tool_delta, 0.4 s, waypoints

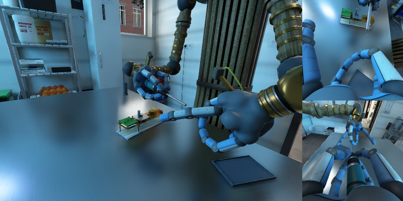R 49 137 534, 55 22 -80, -74 58 -35, 24, tips 0 -20 177, 20 3 178, -2 24 178, -22 0 177. L 152 212 368, -45 66 60, 5 -65 76, 0, tips 0 9 163, 134 0 167, 0 -10 163, -135 0 167. Base. Camera 345, 0 32 95, 100 -1 0

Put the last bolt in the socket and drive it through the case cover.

R495495512513516516485t504526483i460499469m501461472r537503472 L504517494484512529500t500499499i501500500m500501499r500500500
